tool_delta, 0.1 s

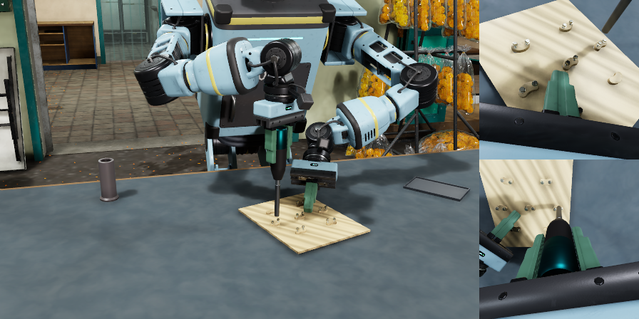R 83 336 1012, 0 100 0, -72 0 -70, 35. L 164 491 1087, -22 56 -80, -96 0 27, 0. Base. Camera 513, 0 32 95, 100 0 0

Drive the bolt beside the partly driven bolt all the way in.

R497494504500500500490 L495499502500498500500 B500500500
